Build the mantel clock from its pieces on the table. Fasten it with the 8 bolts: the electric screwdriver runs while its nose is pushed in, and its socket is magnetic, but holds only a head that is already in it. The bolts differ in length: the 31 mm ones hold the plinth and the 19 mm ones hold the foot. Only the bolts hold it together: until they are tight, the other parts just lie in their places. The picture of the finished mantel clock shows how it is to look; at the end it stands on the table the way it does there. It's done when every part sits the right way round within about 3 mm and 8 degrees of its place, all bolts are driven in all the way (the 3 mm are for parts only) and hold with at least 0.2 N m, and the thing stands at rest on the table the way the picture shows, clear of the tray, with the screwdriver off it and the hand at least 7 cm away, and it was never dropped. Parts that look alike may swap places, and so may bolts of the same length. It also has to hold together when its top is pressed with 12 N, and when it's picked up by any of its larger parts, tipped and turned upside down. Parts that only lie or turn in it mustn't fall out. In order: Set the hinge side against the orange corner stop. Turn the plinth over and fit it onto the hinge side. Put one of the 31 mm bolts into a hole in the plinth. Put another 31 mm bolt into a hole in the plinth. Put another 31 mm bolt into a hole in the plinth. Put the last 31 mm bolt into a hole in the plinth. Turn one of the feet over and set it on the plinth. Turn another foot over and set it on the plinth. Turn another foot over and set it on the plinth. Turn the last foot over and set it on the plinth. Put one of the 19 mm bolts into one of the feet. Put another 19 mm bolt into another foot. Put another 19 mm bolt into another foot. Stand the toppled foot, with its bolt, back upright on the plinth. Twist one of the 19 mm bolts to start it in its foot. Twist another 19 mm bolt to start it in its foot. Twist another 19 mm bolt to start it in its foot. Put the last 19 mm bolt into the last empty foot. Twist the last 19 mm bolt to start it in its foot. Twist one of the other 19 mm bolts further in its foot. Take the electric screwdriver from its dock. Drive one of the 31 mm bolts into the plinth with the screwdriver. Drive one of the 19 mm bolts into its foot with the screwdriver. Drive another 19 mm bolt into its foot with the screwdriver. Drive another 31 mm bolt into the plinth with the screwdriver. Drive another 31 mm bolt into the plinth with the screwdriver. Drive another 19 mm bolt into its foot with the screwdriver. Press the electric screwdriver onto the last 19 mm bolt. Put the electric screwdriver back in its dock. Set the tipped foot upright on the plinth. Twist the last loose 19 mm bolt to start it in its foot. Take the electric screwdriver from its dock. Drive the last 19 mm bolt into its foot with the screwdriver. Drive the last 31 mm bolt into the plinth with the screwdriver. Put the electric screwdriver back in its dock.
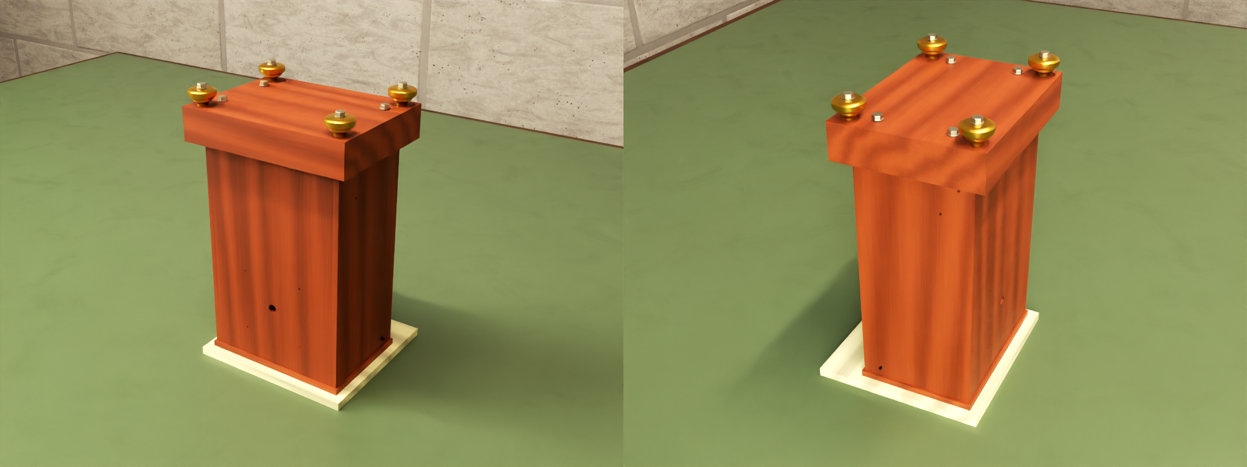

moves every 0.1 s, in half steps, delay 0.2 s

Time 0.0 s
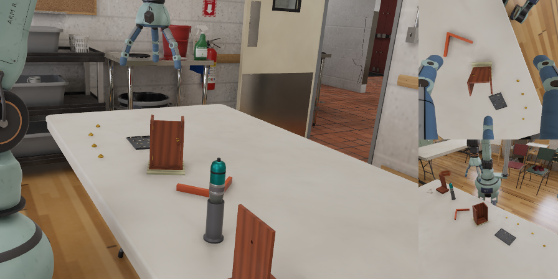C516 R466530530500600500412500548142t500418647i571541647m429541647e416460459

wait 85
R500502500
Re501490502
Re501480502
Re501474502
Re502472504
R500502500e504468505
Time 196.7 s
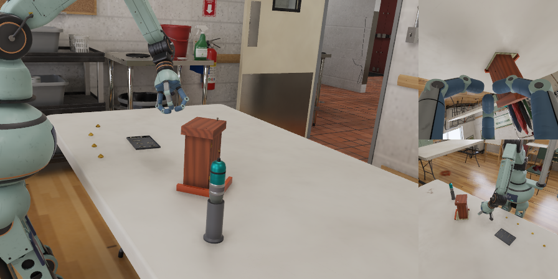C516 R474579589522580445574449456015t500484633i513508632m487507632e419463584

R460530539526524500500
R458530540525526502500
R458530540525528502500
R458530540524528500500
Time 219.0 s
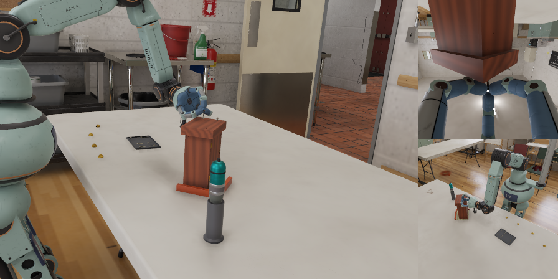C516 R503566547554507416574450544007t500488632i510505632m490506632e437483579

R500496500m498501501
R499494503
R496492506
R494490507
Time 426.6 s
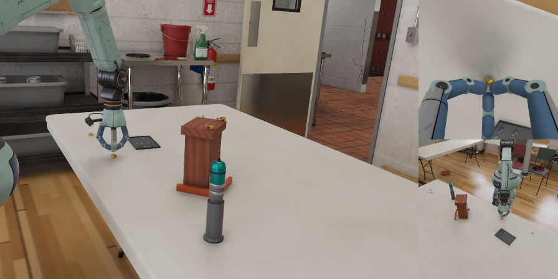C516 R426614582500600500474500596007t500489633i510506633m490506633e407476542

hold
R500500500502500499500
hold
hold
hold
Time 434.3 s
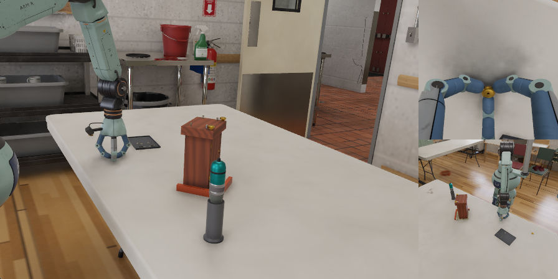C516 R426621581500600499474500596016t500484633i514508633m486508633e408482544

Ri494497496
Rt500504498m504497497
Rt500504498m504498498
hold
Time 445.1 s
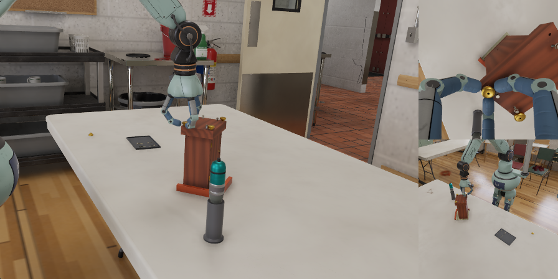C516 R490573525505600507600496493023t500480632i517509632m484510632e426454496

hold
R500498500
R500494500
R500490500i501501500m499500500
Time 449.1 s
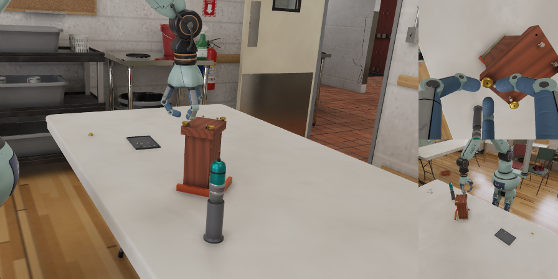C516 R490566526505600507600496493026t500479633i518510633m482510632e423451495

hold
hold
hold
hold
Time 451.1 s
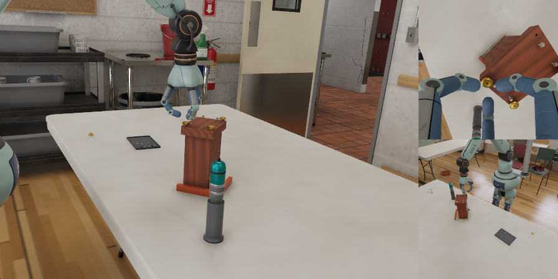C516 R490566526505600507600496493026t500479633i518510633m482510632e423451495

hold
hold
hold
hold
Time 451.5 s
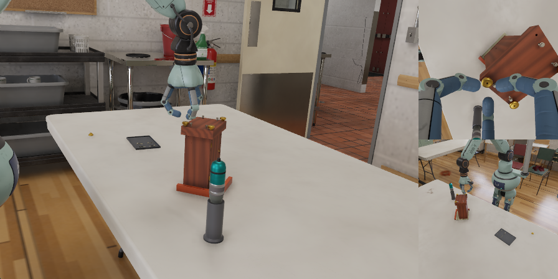C516 R490566526505600507600496493026t500479633i518510633m482510632e423451495

hold
hold
hold
hold
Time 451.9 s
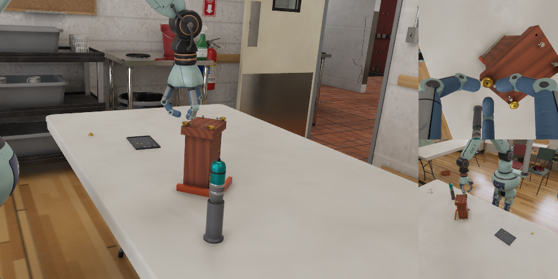C516 R490566526505600507600496493026t500479633i518510633m482510632e423451495

hold
hold
hold
hold
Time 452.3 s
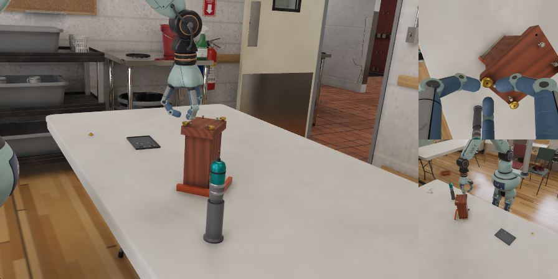C516 R490566526505600507600496493026t500479633i518510633m482510632e423451495

hold
hold
hold
hold
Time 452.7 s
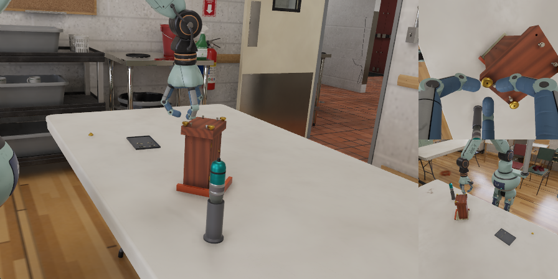C516 R490566526505600507600496493026t500479633i518510633m482510632e423451495

hold
hold
hold
hold
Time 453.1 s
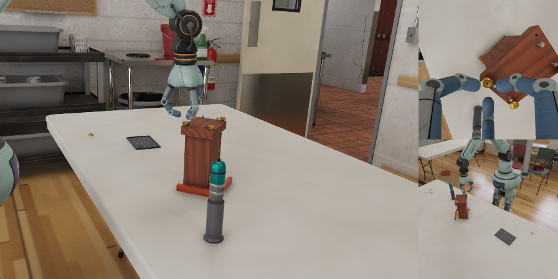C516 R490566526505600507600496493026t500479633i518510633m482510632e423451495

hold
hold
hold
hold
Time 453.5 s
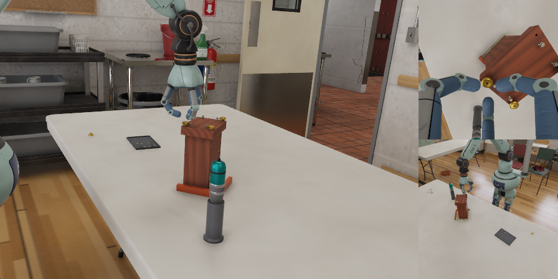C516 R490566526505600507600496493026t500479633i518510633m482510632e423451495

hold
R500490500
R501472502
R501466502
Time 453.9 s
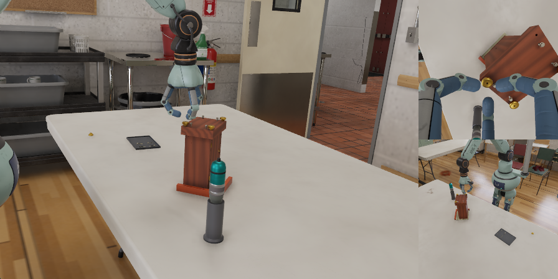C516 R490566526505600507600496493026t500479633i518510633m482510632e423450495

R500480500
hold
hold
hold
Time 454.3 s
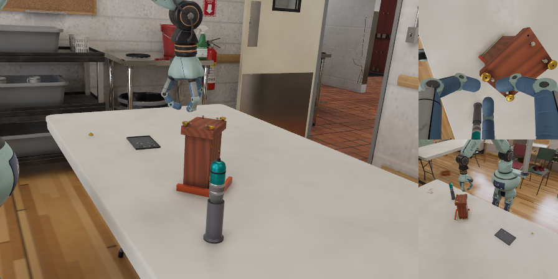C516 R490561526505600507600496493026t500479633i518510633m482510632e421449494

hold
B501502500
B503506500
B505511500
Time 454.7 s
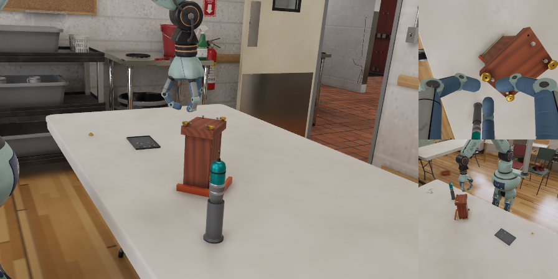C516 R490561526505600507600496493026t500479633i518510633m482510632e421449495

B507517500
B509523500
B512527500
B513530500
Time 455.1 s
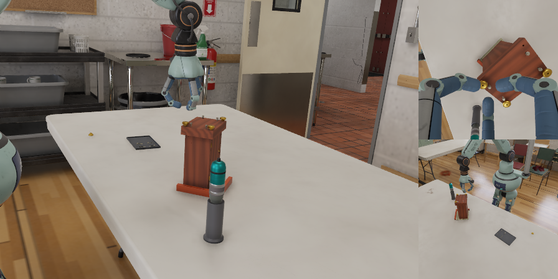C516 R489561533505600507600496493026t500479633i518510633m482510632e420449502

B514533500
B515535500
B515535501
B515535501
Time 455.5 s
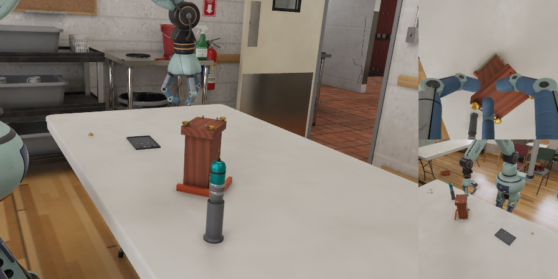C516 R487561549505600507600496493026t500479633i518510633m482510632e418449518

B515533500
B513531500
B512528500
B510524500
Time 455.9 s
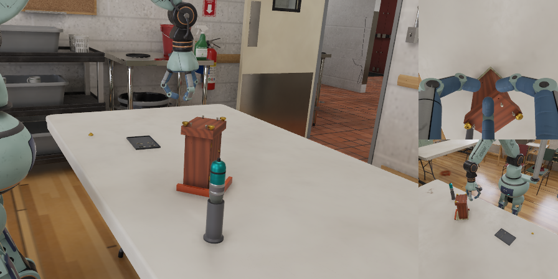C516 R485561565505600507600496494026t500479633i518510633m482510632e416449534

B509519500
B506514500
B504509500
hold
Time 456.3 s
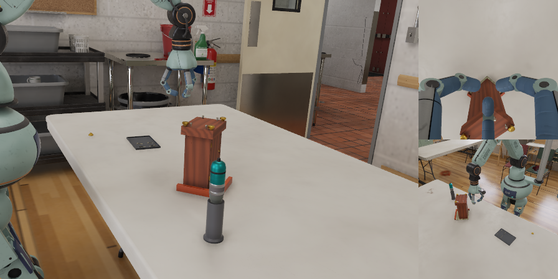C516 R484561575505600507600496494026t500479633i518510633m482510632e415449543

hold
hold
hold
hold
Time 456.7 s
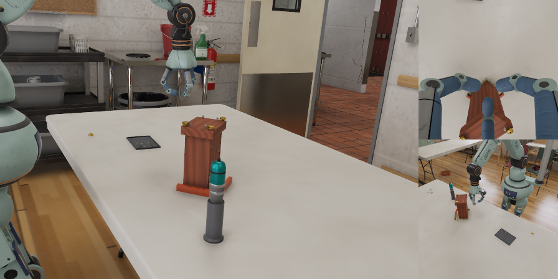C516 R484561575505600507600496494026t500479633i518510633m482510632e415449544

hold
hold
hold
hold
hold
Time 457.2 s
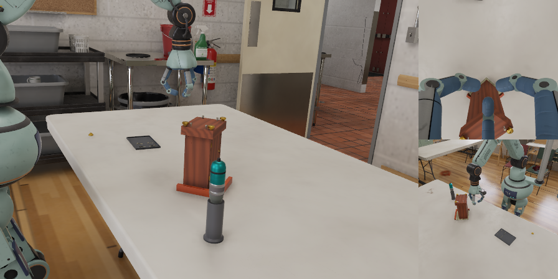C516 R484561576505600507600496494026t500479633i518510633m482510632e415449544

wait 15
R496502502500498500500
R488506507498494501500
R477512517498488501500
R464518528497480503500
R457522536497476503500
R448528542497470503500
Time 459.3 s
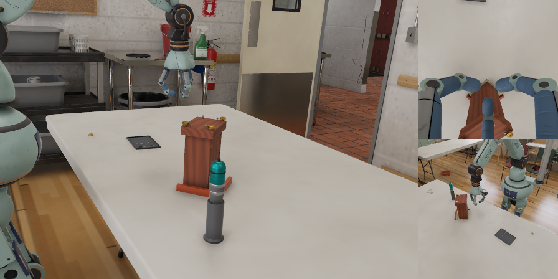C516 R480563578503600506600497501026t500479633i518510633m482510632e414449547

R441530545497466503500t500501499i499499499m501499499
R437530547495464504500t500504498i496497498m504498498
R441528545497466503500t500507496i492495495m508496495
R439530546497464503500t500508496i489494494m511494494
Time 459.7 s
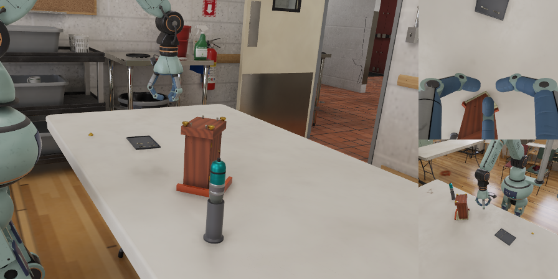C516 R468569588500600504597499524025t500479632i518510632m482510632e412450553

R438530544497464503500i492496496m508495496
R437530545497464503500t500496503i505503504m495502504
R437528547499464503500t500496504i506504505m494503505
R439528546498464501500
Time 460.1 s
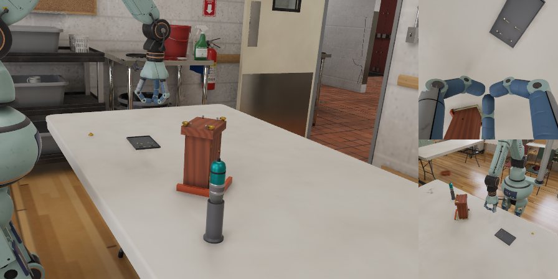C516 R455576597497600500587503550005t500487628i508505627m492505627e409451560

R440530543498464501500i502501502
R440530543499466503500
R441530545499464503500
R443528544501464502500
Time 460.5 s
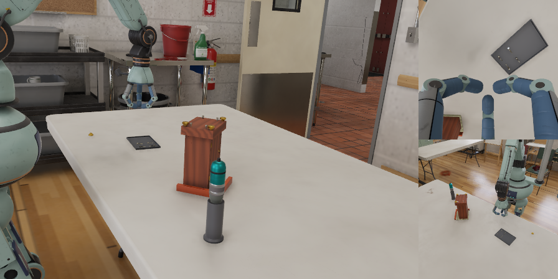C516 R441582607496600498570504572018t500483632i514508632m486508632e405454569

R440530543501464502500t500501500i499500500
R440528543500464500500t500503498i496498497m504498498
R440528543500464500500t500506497i492495495m507496496
R438528544503464501500t500508495i490494492m510494493
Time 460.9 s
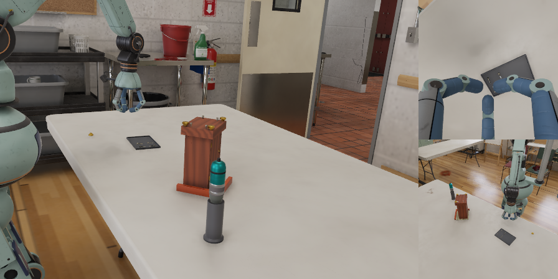C516 R428589617496600496547505588017t500483632i514508633m486508632e400458577

R440528543503464501500t500509495i489493492m511494492
R440528543503464501500t500511494i487493490m513493490
R438528544502466499500t500508496i489494493m511495493
R438528544504466498500t500507497i490494494m510495494
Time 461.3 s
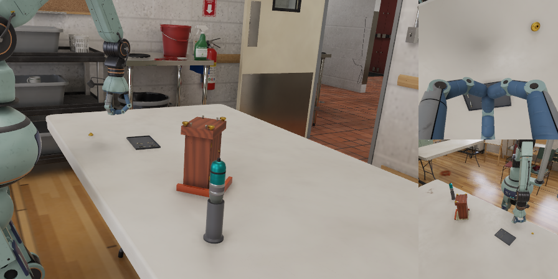C516 R415595627497600496521505598000t500491628i506503627m493503627e394462585

R438528544504466500500t500506498i491495495m509495495
R440526543504466500500t500496504i504502504m496503504
R446526541504466500500
R452528536504470498500
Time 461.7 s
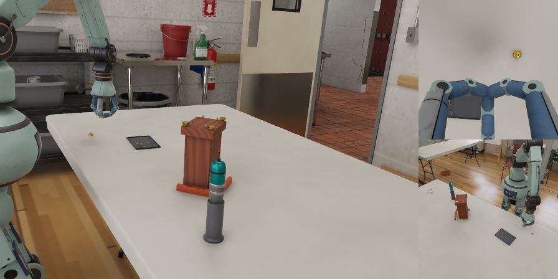C516 R401601637499600497495503600000t500492629i506503629m494503629e387467593

R463528529504478498500
R478532516503488501500i501501501
R492530506
R498518501
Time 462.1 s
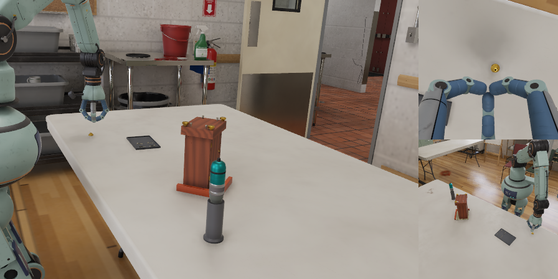C516 R392608644500600499475501597007t500488632i509505632m490506632e382473598

hold
hold
hold
hold
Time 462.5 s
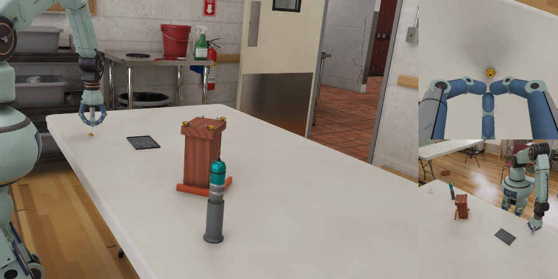C516 R391611644499600500474500597007t500488632i510506632m490506632e382475599

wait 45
R496510500
R491526499
R489534500501500497500
R489532500
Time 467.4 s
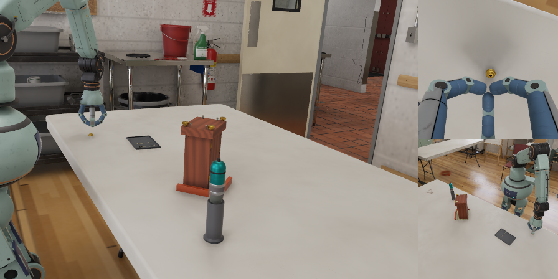C516 R391613644499600500475500597007t500488632i510506632m490506632e382477600

R493526499
R498518501
R501512502
hold
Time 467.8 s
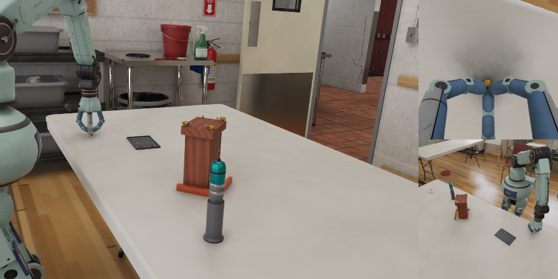C516 R389619644501600500475500597007t500488632i510506632m490506632e381481602

Rt500500501
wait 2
Rm501499501
Rt500500502
hold
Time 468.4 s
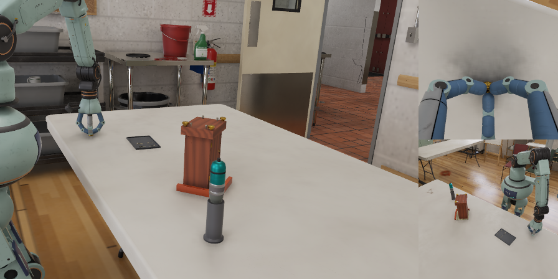C516 R389620644501600500475500597007t500489632i510506632m490506632e381481603

hold
hold
R500504500
R504504498
R508504499502500510500
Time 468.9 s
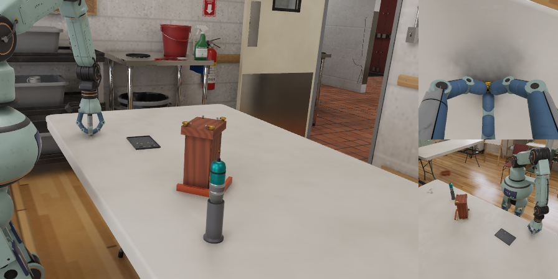C516 R389619644501600500475500597007t500489633i510506632m490506633e381481602

R510504498505500522500
R512504497506500530500m501499499
R514504496508498534500m500499499
R514504498511500535500
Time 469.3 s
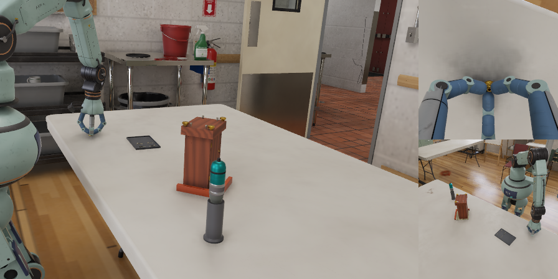C516 R390620644487599503475494597008t500488634i511507633m490506633e387482601

R513506499510500533500i497498499
R512504497510500533500m500501500
R512504497511500535500t500500499i496497498
R513504499511500535500i496497498
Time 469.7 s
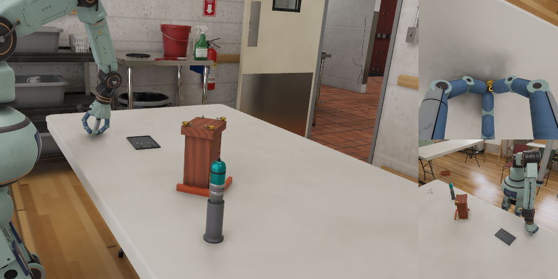C516 R392620643463593510478481596008t500488634i512508634m490505632e398486598

R513504499510500533500i495496497
R512504497510500533500m499500501
R512502497510500533500i495496497
R510502498507500521500i495496497
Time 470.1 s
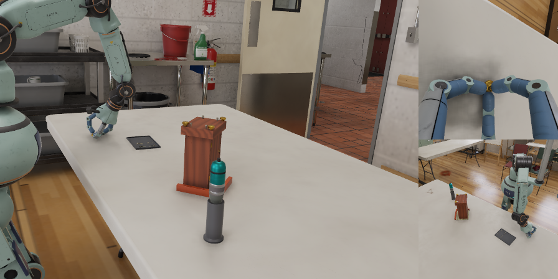C516 R393620643442580516484470594007t500489632i511507634m491506632e408495596

R510502498501500502500
R508502499497500488500
R508502499496500486500i495497497
R510502498498500490500
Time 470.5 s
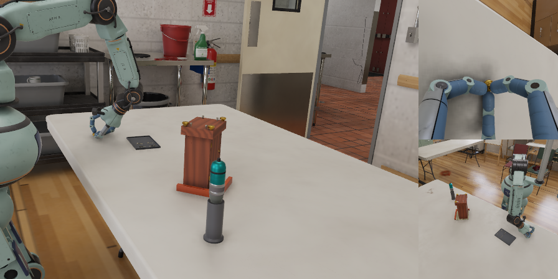C516 R395619643438577517485468594008t500489632i512506634m490506633e410496595

R510502498i493496496
R512504497i492496495
R512504497501500502500
R512504497
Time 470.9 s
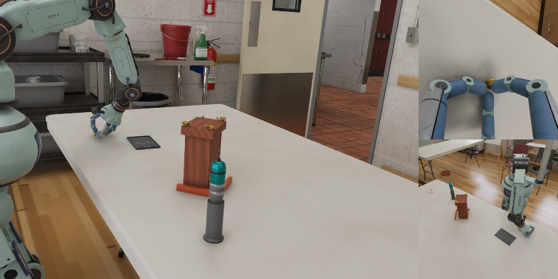C516 R397619642442580516484469594007t500489632i510505631m490505633e410495594

R513502499i500501501
R514500496i504502503
R513502494i504503503
R510502498i504502502
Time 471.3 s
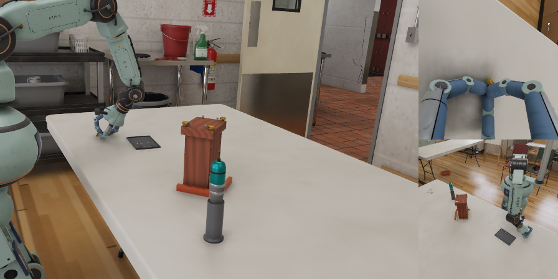C516 R400619642441579516484469594004t500489633i506504630m490506633e412496593

hold
hold
Rm500500499
hold
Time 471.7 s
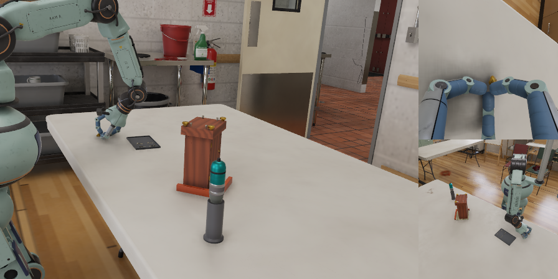C516 R401619641441579516484469594007t500489632i510506632m490506633e412496593

hold
hold
R500494500497500499500
R499480503495498493500m500500501
R497478503490496487500
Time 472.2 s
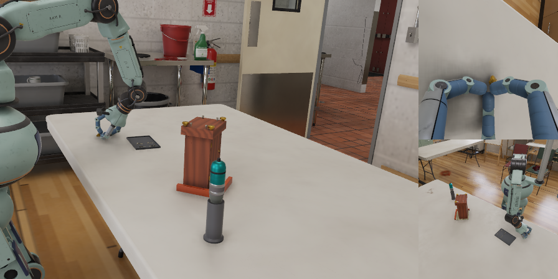C516 R401619641441579516484470594007t500489632i510506632m490506632e412496593

R494486502486496478500
R495494504484496472500
R496494506484496468500
R493494505486498467500
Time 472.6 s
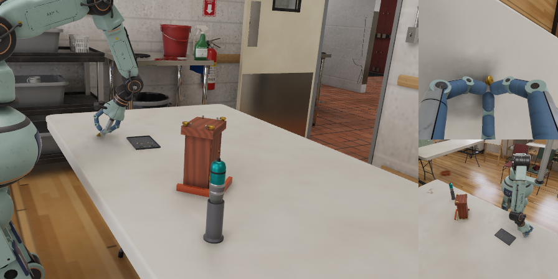C516 R401616642454588506478482596007t500489632i510506632m490506633e406489595

R493492505489498465500
R495494504494498466500
R495494504497500467500
R495494504498502470500
